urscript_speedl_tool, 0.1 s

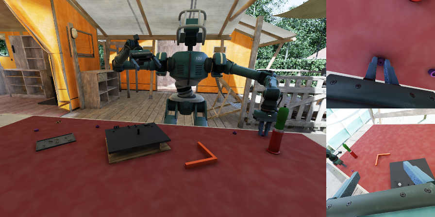R -70 24 775, 51 52 -69, -84 10 -54, 110. L 537 353 724, 1 100 0, -99 1 13, 18. Base. Camera 370, 1 30 95, 100 -2 0

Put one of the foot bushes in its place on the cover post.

speedl(in_tool([-0.096, -0.043, 0.013, -0.09, -0.93, 0.70]), a=5) # right
rq_move(0) # right
speedl(in_tool([0.000, 0.000, 0.000, 0.00, 0.00, 0.00]), a=5) # left
rq_move(227) # left
set_base([0.000, 0.000, 0.00])
